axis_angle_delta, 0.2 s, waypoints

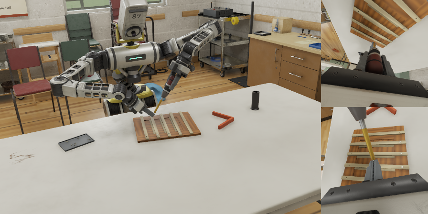R 404 -35 89, 0 71 -70, 100 0 0, 1. L 403 69 216, 1 -57 -82, 100 7 -4, 36. Base. Camera 1744 -518 734, -85 34 -39, 39 92 -5

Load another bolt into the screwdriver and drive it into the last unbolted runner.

right position: 0.0 0.0 -0.1; rotation: -0.19 -0.34 -0.92 0.1; gripper: 1.5
left position: -0.1 0.0 0.1; rotation: 0.13 0.79 -0.60 0.3; gripper: 0.0
base: 0.0 0.0 0.0
